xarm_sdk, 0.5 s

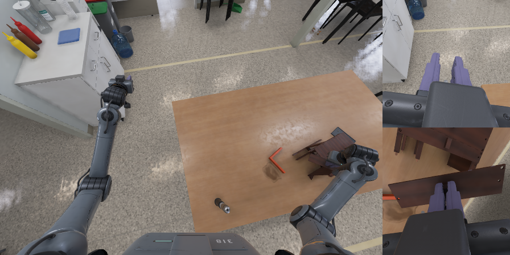R 295 -759 235, -8 -33 -94, -53 -79 32, 7. L 709 342 427, 89 15 -44, 7 -98 -19, 22. Base. Head 0 68. Camera 217 0 955, 38 0 -93, 0 -100 0
right.set_servo_cartesian([294.9, -759.2, 234.8, 161.1, -6.6, -31.6])
right.set_gripper_position(62)
left.set_servo_cartesian([709.1, 342.2, 427.0, -157.1, -61.4, -16.3])
left.set_gripper_position(197)
base.move(0.0, 0.0, 0.0)
head.move(0.1, 68.0)

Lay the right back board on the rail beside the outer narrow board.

right.set_servo_cartesian([299.7, -778.0, 239.9, 170.9, -5.2, -50.7])
right.set_gripper_position(0)
left.set_servo_cartesian([709.0, 342.0, 427.2, -157.2, -61.4, -16.3])
base.move(0.0, -0.1, 0.0)
